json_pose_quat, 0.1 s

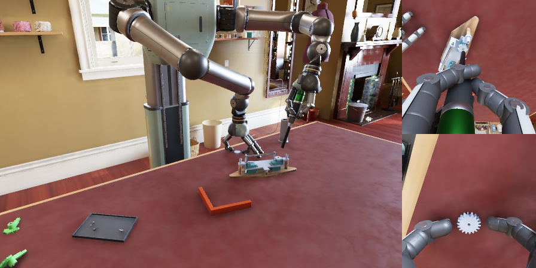R 299 146 762, -1 -1 -100, 85 52 -1, 40, tips 0 -30 129, 23 103 129, 0 28 131, -23 102 129. L 535 222 985, 3 -40 -92, 100 1 3, 22, tips 0 10 145, 23 5 140, 0 -31 149, -23 1 142. Base. Camera 1122 -569 1256, -79 50 -35, 54 84 -2
{"right": {"position": [0.299, 0.146, 0.762], "rotation": [0.002, -0.488, -0.873, 0.004], "gripper": 0.040, "thumb": [0.000, -0.030, 0.129], "index": [0.023, 0.103, 0.129], "middle": [0.000, 0.028, 0.131], "ring": [-0.023, 0.102, 0.129]}, "left": {"position": [0.535, 0.222, 0.985], "rotation": [0.154, 0.690, 0.694, -0.133], "gripper": 0.022, "thumb": [0.000, 0.010, 0.145], "index": [0.023, 0.005, 0.140], "middle": [0.000, -0.031, 0.149], "ring": [-0.023, 0.001, 0.142]}, "base": [0.000, 0.000, 0.000]}

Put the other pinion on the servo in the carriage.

{"right": {"position": [0.300, 0.146, 0.761], "rotation": [0.001, -0.489, -0.872, 0.003]}, "left": {"rotation": [0.154, 0.690, 0.695, -0.133], "gripper": 0.007, "thumb": [0.000, -0.013, 0.132], "index": [0.023, 0.004, 0.140], "middle": [0.000, 0.007, 0.134], "ring": [-0.023, 0.001, 0.143]}}
